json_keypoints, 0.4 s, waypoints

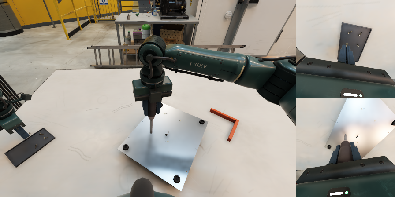R 443 -26 177, 0 0 -100, 18 -98 0, 30. L 453 482 49, 0 0 -100, -61 -79 0, 2. Base. Camera 113 -3 516, 76 -3 -65, -3 -100 0
{"right": {"points": [443.1, -25.9, 297.4, 438.4, -1.4, 177.3, 447.6, -51.0, 177.5]}, "left": {"points": [453.0, 481.4, 169.3, 446.6, 473.2, 49.2, 459.8, 490.4, 49.3]}, "base": [0.0, 0.0, 0.000]}

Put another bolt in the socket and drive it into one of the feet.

{"right": {"points": [443.6, -26.1, 296.9, 441.1, -15.7, 176.9, 445.0, -36.7, 176.9]}, "left": {"points": [441.6, 472.9, 172.2, 439.2, 461.0, 52.4, 452.1, 476.3, 52.2]}}
